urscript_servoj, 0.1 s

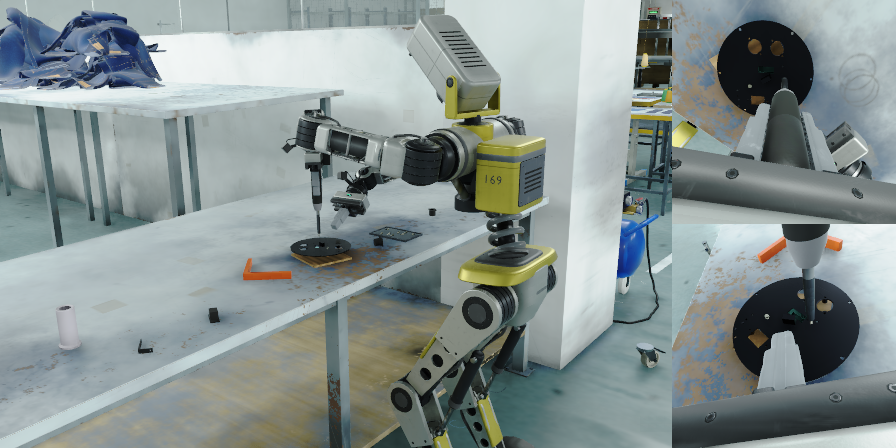R joints 75 30 -98 71 -34 48 -88, 504 -4 80, -8 85 -53, 100 9 0, 0. L joints 100 11 -98 63 -77 89 84, 533 41 195, -1 -2 -100, 53 -85 1, 31. Torso joints 362. Base. Camera -802 1516 649, 63 -73 -27, -76 -64 -3
servoj([1.3133, 0.5166, -1.7125, 1.2335, -0.5848, 0.8427, -1.5293]) # right
rq_move(255) # right
servoj([1.7485, 0.1894, -1.7166, 1.1072, -1.3410, 1.5499, 1.4641]) # left
rq_move(184) # left
set_torso([0.362])
set_base([0.000, 0.000, 0.0000])

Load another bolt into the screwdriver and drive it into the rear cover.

servoj([1.3121, 0.3680, -1.7170, 1.0524, -0.6047, 0.9242, -1.5516]) # right
servoj([1.7354, 0.2081, -1.7239, 1.0914, -1.3521, 1.5409, 1.4296]) # left
rq_move(255) # left
set_base([0.000, 0.000, -0.0002])
